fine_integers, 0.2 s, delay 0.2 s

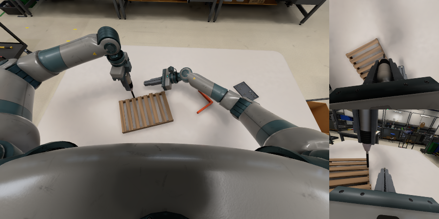R 585 130 83, 3 93 -36, 100 -3 0, 2. L 507 208 167, 0 0 -100, 100 -4 0, 36. Base. Camera 117 2 710, 42 1 -91, 2 -100 0
58501,13031,8336,-15010,-14536,-10322,225,50696,20783,16744,-22582,-21777,-9,3587,0,0,0

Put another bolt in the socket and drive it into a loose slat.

58486,13015,8348,-15015,-14542,-10318,439,50662,20772,17313,-22574,-21776,-46,39,-1,1,5
